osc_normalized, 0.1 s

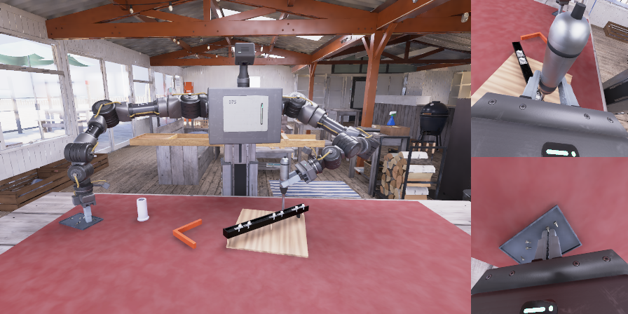R 301 -693 15, 0 0 -100, 79 61 0, 2. L 410 113 182, -8 -88 -48, -100 9 0, 35. Base. Camera 1359 -188 527, -96 11 -24, 11 99 0

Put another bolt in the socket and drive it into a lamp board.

[0.000, 0.000, 0.000, 0.000, 0.000, 0.000, 0.99, 0.000, 0.000, 0.000, 0.000, 0.000, 0.000, 0.99, 0.000, 0.000, 0.000]
